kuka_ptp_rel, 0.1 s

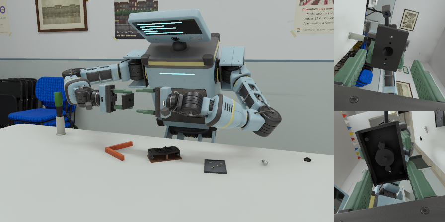R joints 104 66 -87 116 -2 40 -14, 445 -120 224, 0 100 0, 0 0 -100, 50. L joints 81 31 -57 109 118 -32 -144, 471 -61 226, 0 -100 0, 0 0 100, 70. Torso joints 352. Base. Camera 1408 363 397, -93 -31 -20, -32 95 0

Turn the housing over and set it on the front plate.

R: GRIP(34.9)
